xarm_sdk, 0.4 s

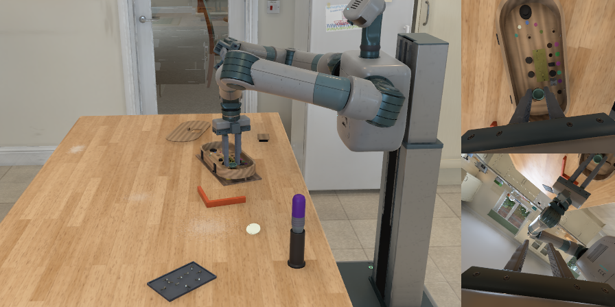R 499 -214 1151, 0 100 0, -87 0 -50, 49. L 506 -81 807, -1 0 -100, -94 -35 1, 32. Base. Camera 562 1777 1562, -3 -93 -36, -100 3 -1
right.set_servo_cartesian([499.1, -213.8, 1150.9, -90.2, 60.1, -0.4])
right.set_gripper_position(327)
left.set_servo_cartesian([505.8, -81.4, 807.3, 179.7, 0.2, -69.7])
left.set_gripper_position(213)
base.move(0.0, 0.0, 0.0)

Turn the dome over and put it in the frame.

right.set_servo_cartesian([499.2, -213.7, 1150.9, -90.1, 60.1, -0.3])
left.set_servo_cartesian([507.6, -78.3, 797.8, 179.8, -0.1, -64.2])
left.set_gripper_position(196)
base.move(0.2, 0.0, 0.0)
